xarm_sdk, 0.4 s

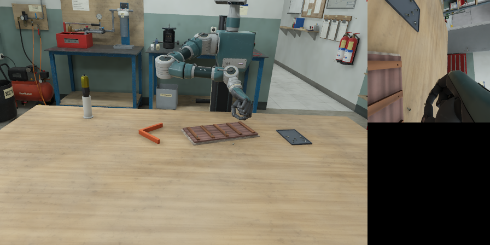R 577 -30 85, 53 -35 -78, 57 82 2, 0, tips 18 39 106, 19 52 108, 7 44 72, -10 41 63, -21 40 57. Base. Camera 1688 -298 527, -92 3 -38, 1 100 4
arm.set_servo_cartesian([577.0, -29.7, 85.1, 178.4, 39.1, 144.2])
arm.set_gripper_position(0)
arm.move_thumb(17.5, 39.4, 106.4)
arm.move_index(19.1, 51.7, 108.0)
arm.move_middle(6.6, 43.6, 71.6)
arm.move_ring(-10.3, 41.0, 63.2)
arm.move_little(-21.3, 39.5, 57.2)
base.move(0.0, 0.0, 0.0)

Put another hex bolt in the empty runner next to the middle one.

arm.set_servo_cartesian([577.4, -21.3, 62.8, 178.7, 57.7, 161.1])
arm.move_thumb(17.6, 40.5, 105.9)
arm.move_index(19.1, 50.7, 107.5)
arm.move_middle(6.5, 43.8, 71.0)
arm.move_ring(-10.3, 41.1, 62.5)
arm.move_little(-21.1, 39.4, 56.9)
